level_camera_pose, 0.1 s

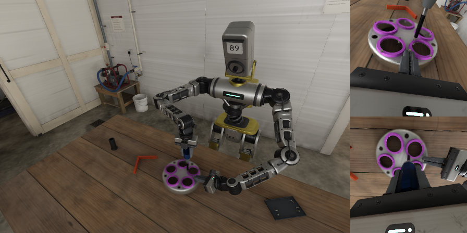R 17 673 674, 0 100 0, 94 0 -33, 34. L 67 806 622, -76 36 54, 58 0 81, 2. Base. Camera 854, -4 54 84, 100 7 0
R504668418500600500594500467034 L517701406424536554558500581002 B500500500

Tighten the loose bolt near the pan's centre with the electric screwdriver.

R504669418500600500594500467023 L517703406425537554558500581000
